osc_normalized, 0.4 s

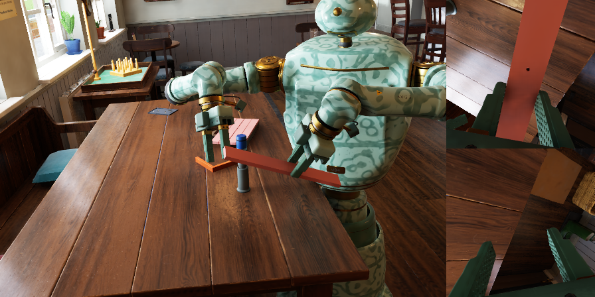R 516 -236 262, 41 26 -87, 34 85 41, 60. L 508 -33 260, -9 -53 -85, 82 44 -36, 34. Base. Camera 1346 214 683, -82 -43 -39, -44 90 -6

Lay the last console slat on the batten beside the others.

[-0.016, -0.434, 0.047, -0.312, 0.300, -0.133, -0.09, -0.051, 0.047, 0.188, 0.312, -0.203, -0.562, 0.57, 0.000, 0.000, 0.000]
